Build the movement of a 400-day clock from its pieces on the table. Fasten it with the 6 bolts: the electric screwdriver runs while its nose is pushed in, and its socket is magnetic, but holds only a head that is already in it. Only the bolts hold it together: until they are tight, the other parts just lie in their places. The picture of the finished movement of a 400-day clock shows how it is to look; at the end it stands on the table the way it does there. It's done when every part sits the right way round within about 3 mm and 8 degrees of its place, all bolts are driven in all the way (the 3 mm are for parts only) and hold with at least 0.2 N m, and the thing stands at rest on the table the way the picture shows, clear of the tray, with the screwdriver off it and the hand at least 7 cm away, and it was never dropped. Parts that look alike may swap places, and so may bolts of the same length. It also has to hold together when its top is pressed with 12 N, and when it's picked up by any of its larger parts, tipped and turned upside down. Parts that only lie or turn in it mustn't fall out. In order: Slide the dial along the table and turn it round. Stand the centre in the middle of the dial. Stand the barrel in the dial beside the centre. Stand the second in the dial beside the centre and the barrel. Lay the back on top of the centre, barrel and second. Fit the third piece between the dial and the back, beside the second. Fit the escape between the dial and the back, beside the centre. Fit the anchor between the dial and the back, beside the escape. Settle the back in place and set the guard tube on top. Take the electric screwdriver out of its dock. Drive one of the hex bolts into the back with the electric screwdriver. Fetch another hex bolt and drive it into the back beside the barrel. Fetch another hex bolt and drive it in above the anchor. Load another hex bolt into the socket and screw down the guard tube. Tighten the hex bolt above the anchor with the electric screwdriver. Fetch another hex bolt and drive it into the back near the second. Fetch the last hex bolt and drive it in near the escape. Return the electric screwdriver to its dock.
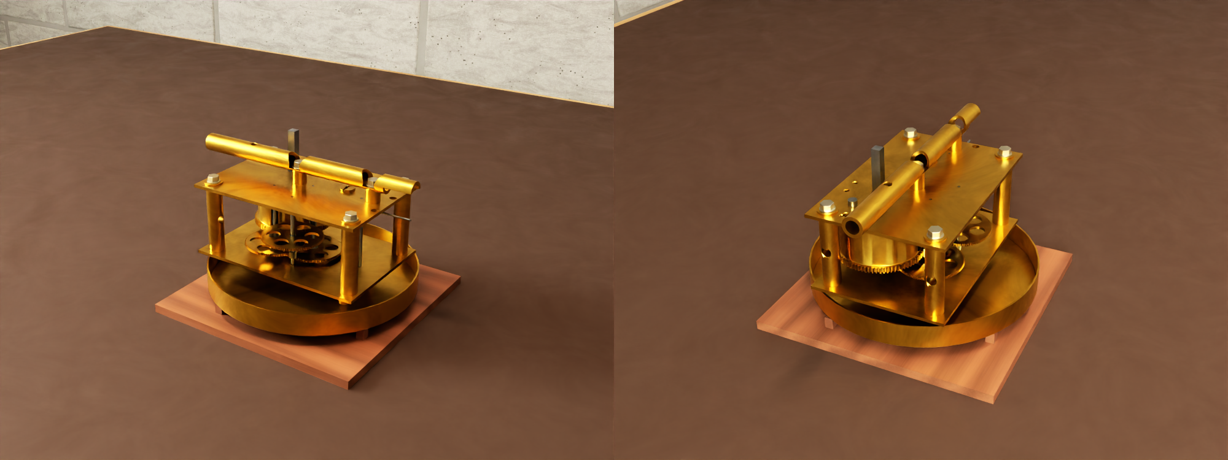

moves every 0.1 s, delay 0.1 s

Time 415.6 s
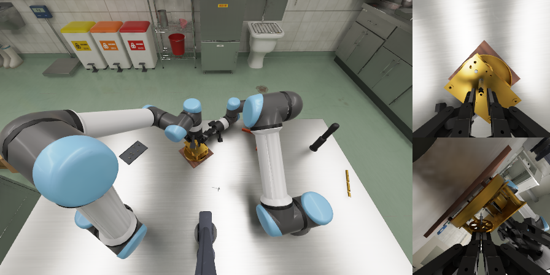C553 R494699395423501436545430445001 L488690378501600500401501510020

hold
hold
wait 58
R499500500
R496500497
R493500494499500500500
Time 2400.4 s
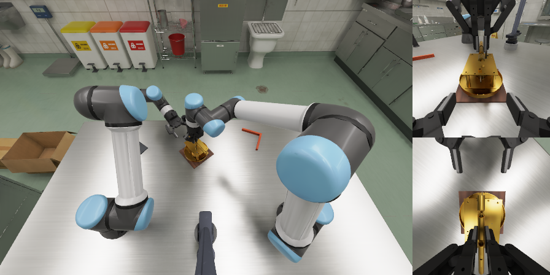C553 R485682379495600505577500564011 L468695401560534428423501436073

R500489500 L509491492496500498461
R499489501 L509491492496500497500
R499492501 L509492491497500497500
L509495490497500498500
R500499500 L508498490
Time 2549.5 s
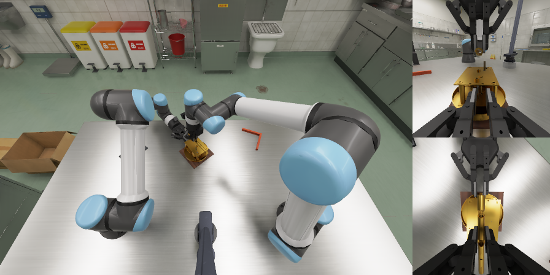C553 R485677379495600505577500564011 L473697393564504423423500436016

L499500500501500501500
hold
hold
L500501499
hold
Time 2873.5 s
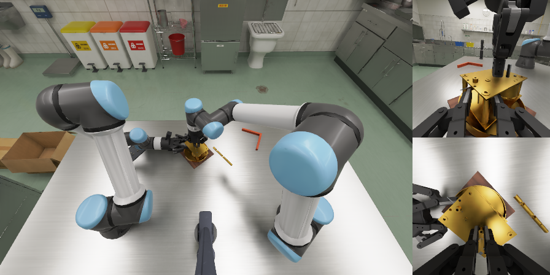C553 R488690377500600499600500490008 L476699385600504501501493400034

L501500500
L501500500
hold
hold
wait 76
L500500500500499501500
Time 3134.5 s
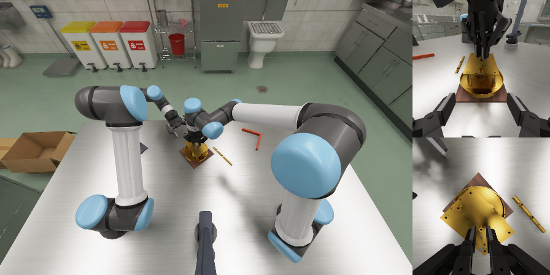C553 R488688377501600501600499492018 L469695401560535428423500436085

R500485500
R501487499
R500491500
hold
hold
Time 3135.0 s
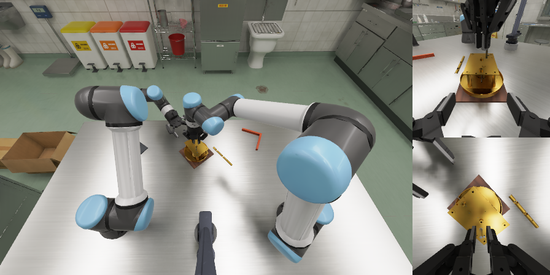C553 R488681377501600501600499492018 L469695401560535428423500436085

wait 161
L501500499498500499460
L502503498493500494460
L505506496488500490460
L507508493486500489460
L509506492487500489471
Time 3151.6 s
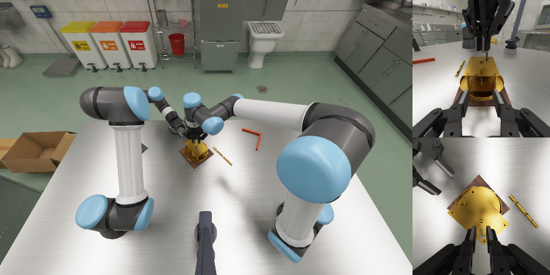C553 R488682377501600501600499492018 L470696400562523425423500436045

L509504490491500492500
L509501489494500495500
L508500490
L505501494498500499500
L502500497499500499500
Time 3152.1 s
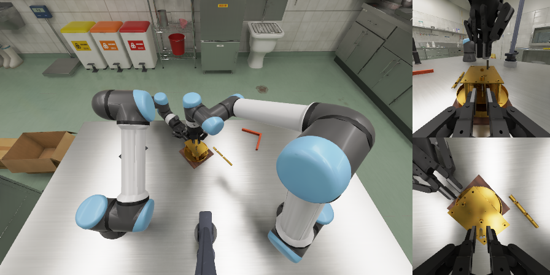C553 R488682377501600501600499492018 L474698395564505423423500436016

hold
L500500500
hold
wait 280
R500503500
R501509501500502501500
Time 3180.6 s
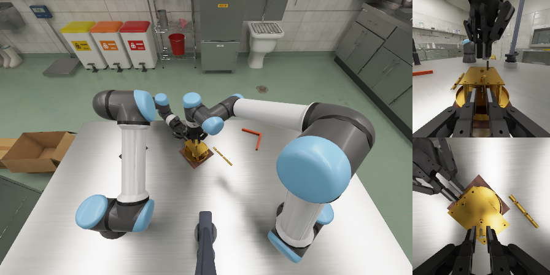C553 R488682377501600501600499492018 L475698394564504423423500436016

R501514501500503501500
R501514500
R501513499
R500510500
R500507500
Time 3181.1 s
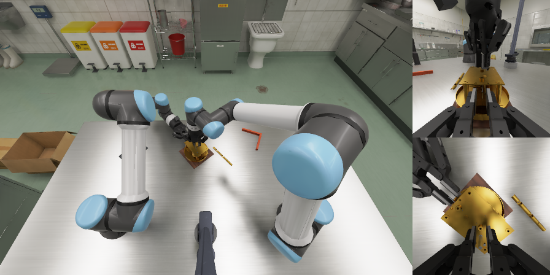C553 R488688377501600501599500490018 L475698394564504423423500436016

R500504500
R500503500
hold
hold
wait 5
R500500500500500500482
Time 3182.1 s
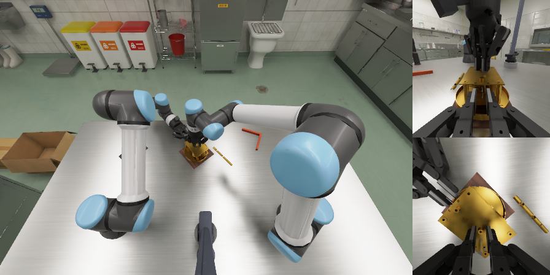C553 R488690377500600501599500490018 L475698394564504423423500436016

hold
hold
hold
hold
hold
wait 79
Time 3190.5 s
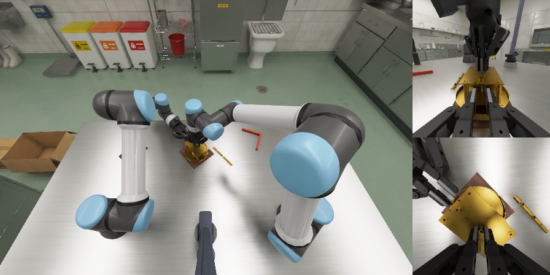C553 R488690377500600501599500490008 L475698394564504423423500436016

hold
hold
hold
hold
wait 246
R499500500500499500500
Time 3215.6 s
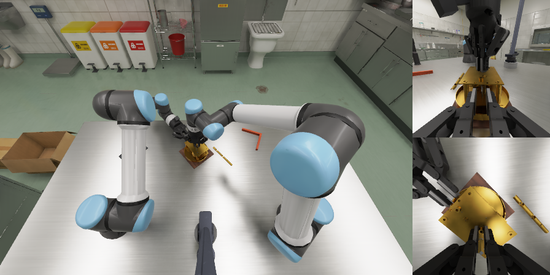C553 R488690377500600501599500490008 L475698394564504423423500436016

R499500499500498500500
hold
hold
hold
hold
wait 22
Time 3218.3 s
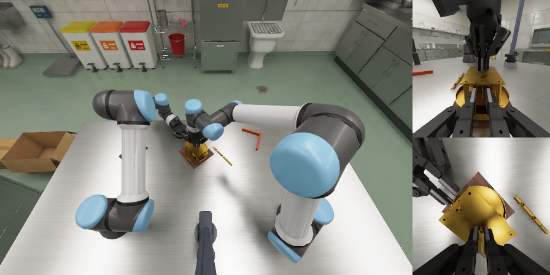C553 R488690377500600501600500491008 L475698394564504423423500436016

hold
hold
hold
hold
hold
hold
hold
hold
hold
hold
hold
hold
hold
hold
hold
hold
hold
hold
hold
hold
hold
hold
hold
hold
hold
hold
R500501500500499500500
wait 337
L499500499
L498500498
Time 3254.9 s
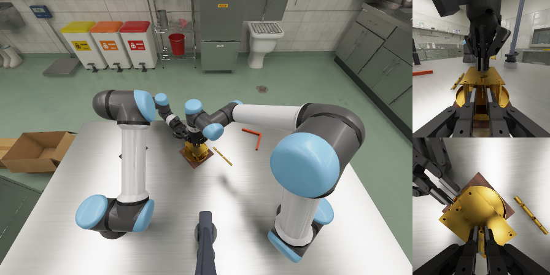C553 R488690377500600501600500492008 L475698394564504423423500436016

L497500498
L497500498
L497500498
L498500498
L498500499
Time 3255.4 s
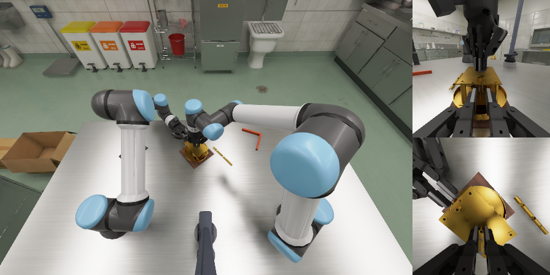C553 R488690377500600501600500492008 L474698393564504423423500436016

L498501499
hold
hold
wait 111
L500499500
L500498499501500500500
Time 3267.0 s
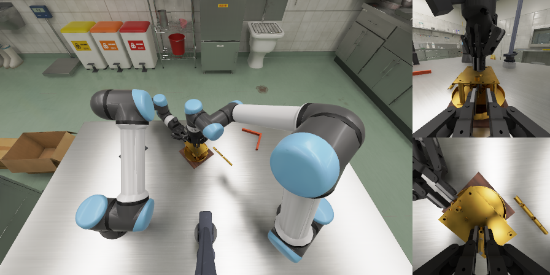C553 R488690377500600501600500492008 L473698393564504423423500436016

hold
hold
L499500500
hold
hold
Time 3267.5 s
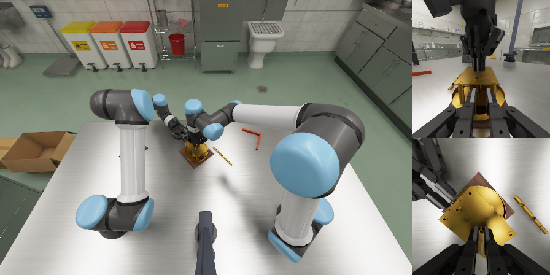C553 R488690377500600501600500492008 L473698392564504423423500436016

hold
hold
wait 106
L501501499499500499500
hold
hold
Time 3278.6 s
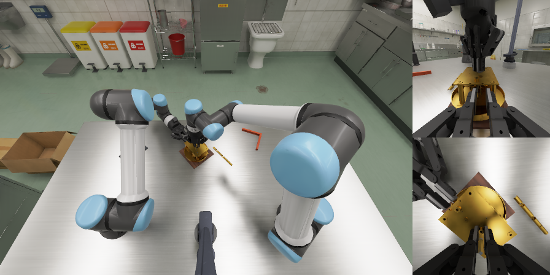C553 R488690377500600501600500492008 L473698392564503423423500436016

hold
hold
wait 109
L499500500
L498499499500499501500
L498499499500499502500
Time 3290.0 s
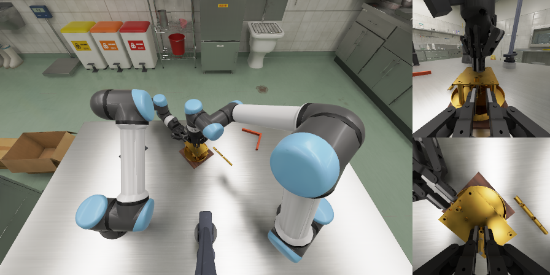C553 R488690377500600501600500492008 L473698392564503423423500436016

hold
L500500499
hold
hold
hold
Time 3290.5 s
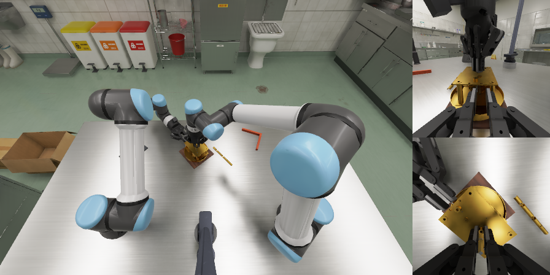C553 R488690377500600501600500492008 L472697392564504424424499435016

hold
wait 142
L501500501
L502500502
L503500503
L503501503500501500500
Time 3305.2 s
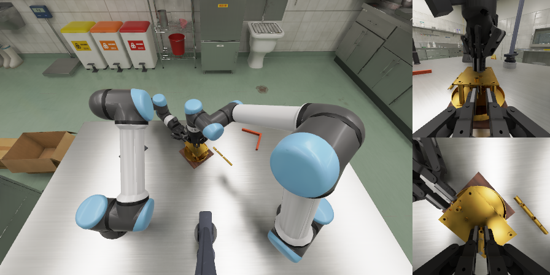C553 R488690377500600501600500492008 L473697392564504424424499436016

L503501502
L503501502
hold
L500500501500500499500
hold
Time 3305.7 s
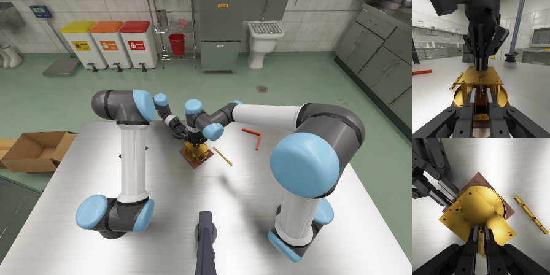C553 R488690377500600501600500492008 L474698393564504423423499436016

L500500500
hold
hold
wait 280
L501500500
L502500501
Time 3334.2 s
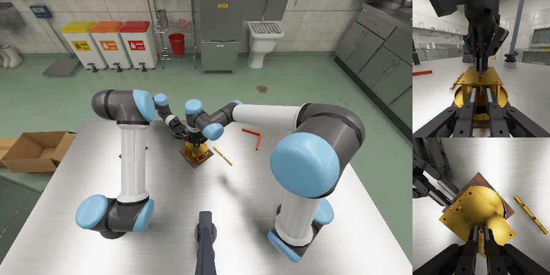C553 R488690377500600501600500492008 L474698393564504423423500436016

L502500502
L502500502
L502500501
L502500501500499499500
L502500501
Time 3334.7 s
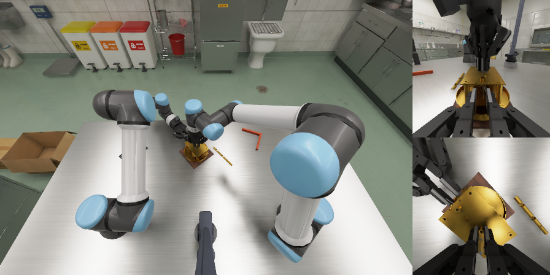C553 R488690377500600501600500492008 L475698394564504423423500436016

L502500502
hold
L500500500499500500500
L500500500
hold
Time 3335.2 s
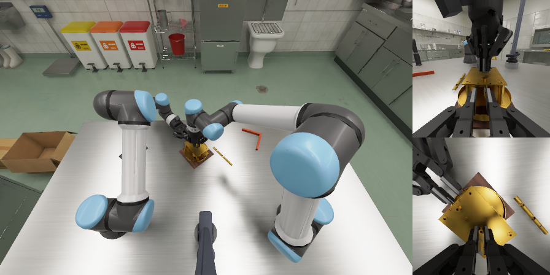C553 R488690377501600501600500492008 L476698395564503423423500436016

hold
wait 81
L498500499
L497500498501501501500
hold
hold
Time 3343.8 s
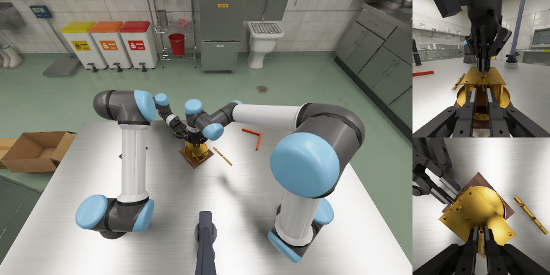C553 R488690377500600501600500492009 L475698394564503423423500436016

hold
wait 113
L501500500499500499500
hold
L501500501
L501500501500501500500
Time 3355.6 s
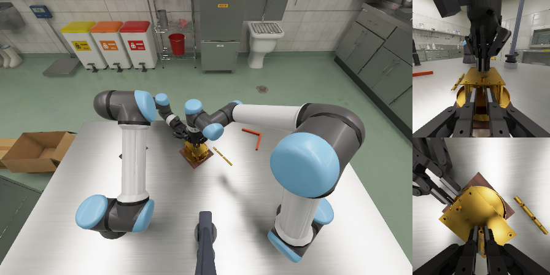C553 R488690377500600501600500492009 L475698394564503423423500436016

L501500501
L501500501
hold
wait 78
L499500499
L498500499
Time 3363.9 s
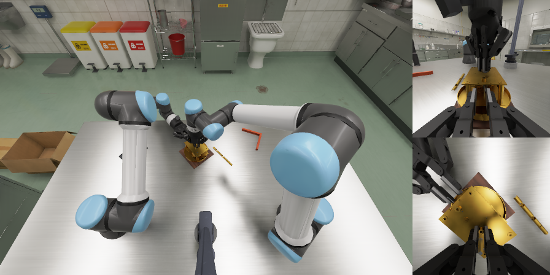C553 R488690377500600501600500492009 L476698395563503422422500437016

L498500499501499501500
hold
hold
hold
hold
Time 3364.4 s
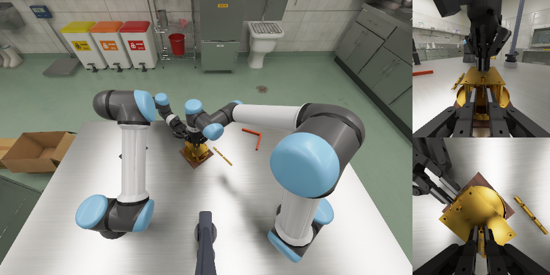C553 R488690377500600501600500492009 L475698394564504423423500436016

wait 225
R499500500499499500500
R499500499499498500500
R500501499500497500500
hold
hold
hold
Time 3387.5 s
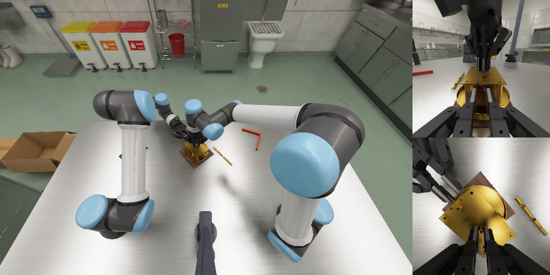C553 R488690377500600501600500495009 L475698394564504423423500436016

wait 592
R500500500
hold
hold
hold
hold
hold
hold
hold
hold
hold
hold
hold
hold
hold
hold
hold
hold
hold
hold
hold
hold
hold
hold
hold
hold
hold
hold
hold
hold
hold
hold
hold
hold
hold
hold
hold
hold
hold
hold
hold
hold
hold
hold
hold
hold
hold
hold
hold
hold
hold
hold
hold
hold
hold
hold
hold
hold
hold
hold
hold
hold
hold
hold
hold
hold
hold
hold
hold
hold
hold
hold
hold
hold
hold
hold
hold
hold
hold
hold
hold
hold
hold
hold
hold
hold
hold
hold
hold
hold
hold
hold
hold
hold
hold
hold
hold
hold
hold
hold
hold
hold
hold
hold
hold
hold
hold
hold
hold
hold
hold
hold
hold
hold
hold
hold
hold
hold
hold
hold
hold
hold
hold
hold
hold
hold
hold
hold
hold
hold
hold
hold
hold
hold
hold
hold
hold
hold
hold
hold
hold
hold
hold
hold
hold
hold
hold
hold
hold
hold
hold
hold
hold
R500499500500499500500
R501499500500498500500
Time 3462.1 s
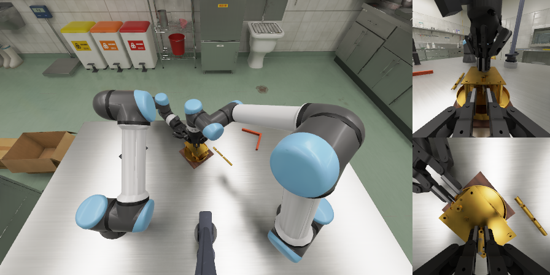C553 R488690377500600501600500495009 L475698394564504423423500436016

R501499500500497500500
hold
hold
hold
hold
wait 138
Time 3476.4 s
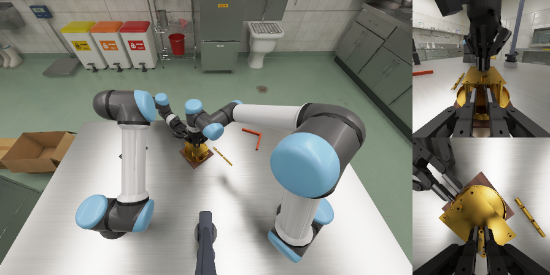C553 R488690377500600501600500498009 L475698394564504423423500436016

hold
hold
hold
hold
hold
hold
R499500500500501500500
R499500500500502500500
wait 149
R500500500500499500500
hold
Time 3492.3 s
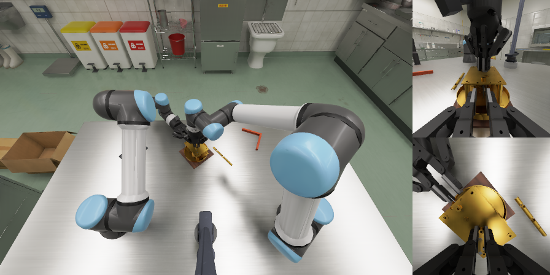C553 R488690377500600501600500497009 L475698394564504423423500436016

hold
hold
hold
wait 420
R500500500500500500514
R500500500500500500509
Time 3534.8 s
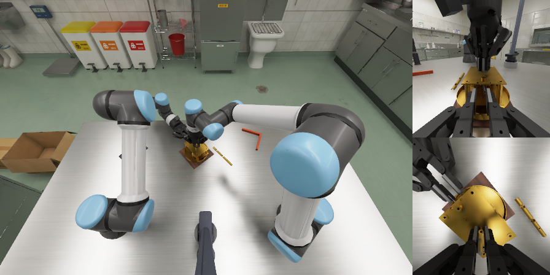C553 R488690377500600501600500498009 L475698394564504423423500436016

hold
hold
hold
hold
hold
hold
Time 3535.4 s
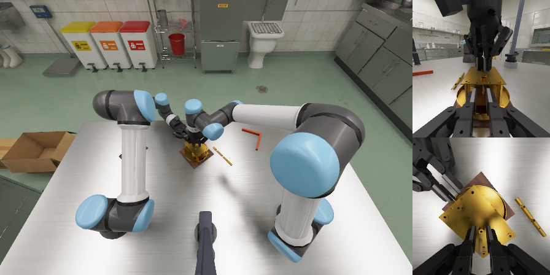C553 R488690377500600501600500498018 L475698394564504423423500436016

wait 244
R500500500500500500505
R500496500
R500490501
R498488503500496500497
R495490505500490500500
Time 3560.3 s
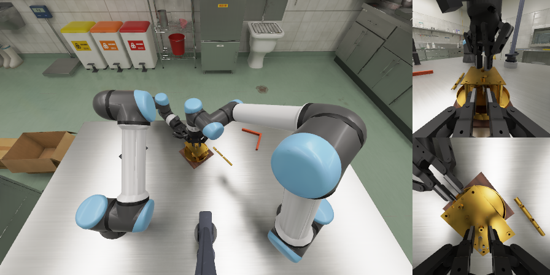C553 R488688377500600501600500498023 L475698394564504423423500436016

R493494507500486500500
R494498508499484500500
R494499509499484500500
R493499509500484500500
R492499509500483500500
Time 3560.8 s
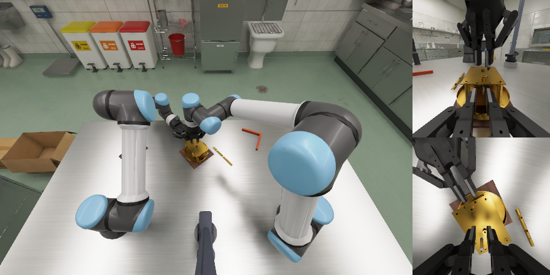C553 R485685380500600500597500522019 L475698394564504423423500436016

R493500509500483500500
R493500510500484500500
R493501509500484500500
R494500508500485501500
R495499507500486501500
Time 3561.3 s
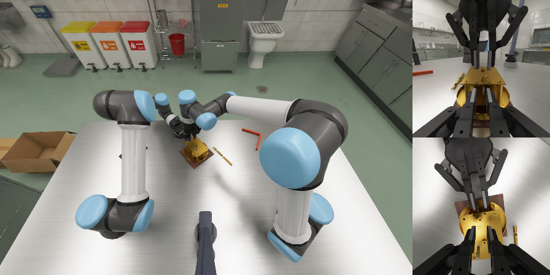C553 R481685386500600500586500551019 L475698394564504423423500436016

R497499505500491500500
R499500502
hold
hold
hold
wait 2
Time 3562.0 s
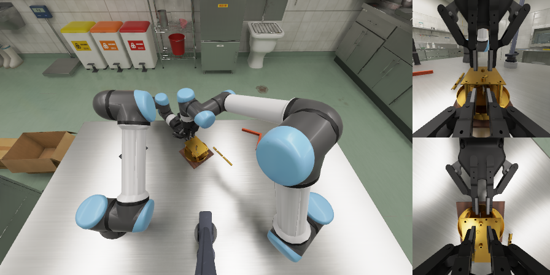C553 R480685388500600500578500562019 L475698394564504423423500436016

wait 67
R499502500
R498507501
R498511501501500500500
R499510501
R499508500
R499506499
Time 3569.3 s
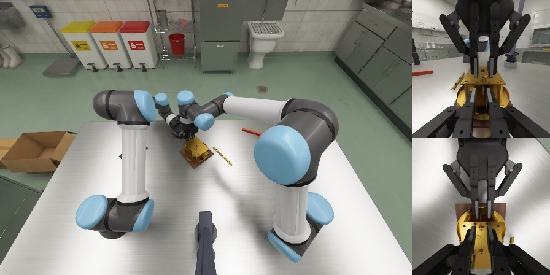C553 R479688388500600501578500562019 L475698394564504423423500436016

R499504499
R500501500
hold
hold
hold
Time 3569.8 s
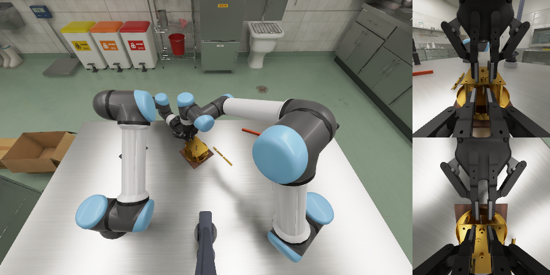C553 R479690388500600501578499562019 L475698394564504423423500436016

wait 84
R500501500
hold
R500501500
hold
hold
hold
hold
hold
hold
hold
hold
hold
hold
hold
hold
hold
hold
hold
hold
hold
hold
hold
hold
hold
hold
hold
hold
hold
hold
hold
hold
hold
hold
hold
hold
hold
hold
hold
hold
hold
R500500500500500500480
hold
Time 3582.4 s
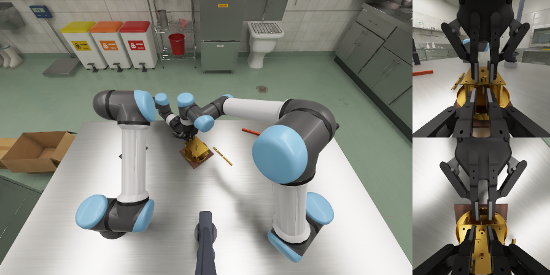C553 R479690388500600501578499562019 L475698394564504423423500436016

hold
hold
hold
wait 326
R501501500
hold
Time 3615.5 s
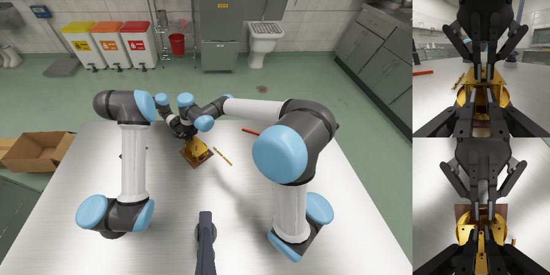C553 R479690388500600501578499562008 L475698394564504423423500436016

hold
R500501499
hold
hold
hold
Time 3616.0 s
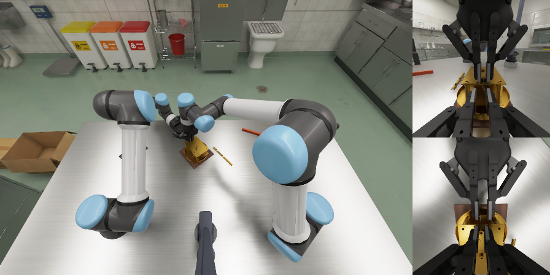C553 R479690388500600501578499562008 L475698394564504423423500436016

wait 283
R500501499
R499501498
hold
hold
hold
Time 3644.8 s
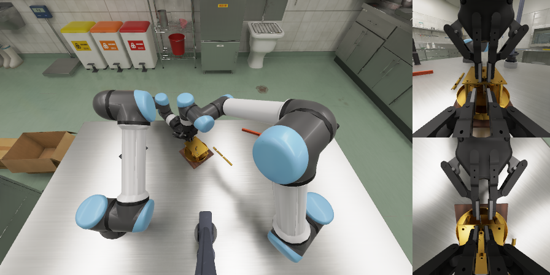C553 R479690387500600501578499562008 L475698394564504423423500436016

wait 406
L501499500
hold
L501500501
hold
hold
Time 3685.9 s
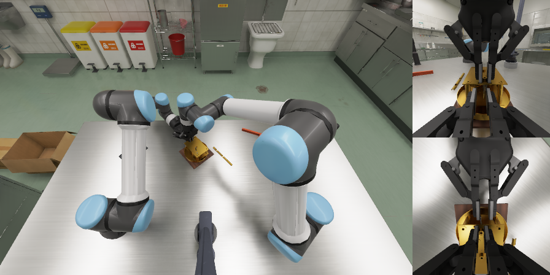C553 R479690387500600501578499562008 L475697395564504423423500436017

hold
hold
hold
hold
hold
hold
hold
hold
hold
hold
hold
hold
hold
hold
hold
hold
hold
hold
hold
hold
hold
hold
hold
hold
hold
hold
hold
hold
hold
hold
hold
hold
hold
hold
hold
hold
hold
hold
hold
hold
hold
hold
hold
hold
hold
hold
hold
hold
hold
hold
hold
hold
hold
L501500500
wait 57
L500500501
hold
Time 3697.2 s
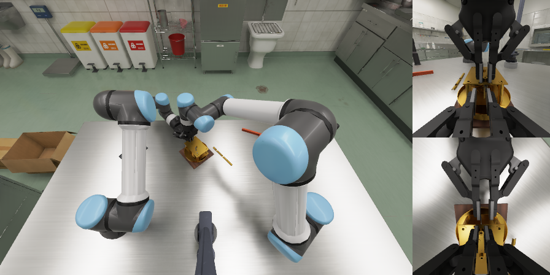C553 R479690388500600501578499562008 L476698395563504423423500436017

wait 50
L501500500
hold
hold
L501500500
hold
hold
hold
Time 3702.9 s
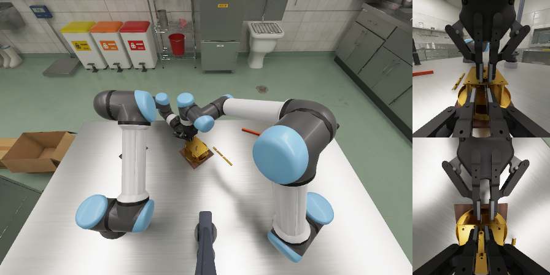C553 R479690388500600501578499562008 L476698395563504423423500437017

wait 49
L501500501
hold
hold
hold
hold
hold
hold
hold
